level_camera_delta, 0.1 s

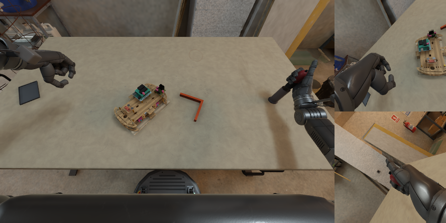R 544 401 469, -57 -16 81, 82 -9 56, 0, tips 66 95 79, 21 37 79, 5 33 68, -11 31 64, -31 58 81. L -331 324 320, 0 100 0, -18 0 -98, 4, tips 18 -33 107, 19 -60 107, 6 -44 74, -10 -41 66, -21 -39 60. Base. Head 0 55. Camera 582, 0 85 52, 100 0 0

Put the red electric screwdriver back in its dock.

R500503499499500500500t498501500i500500496m500501497r500501497l500501501 L500500500500500500499t500500500i500500500m500500500r500500499l500500500 B500500500
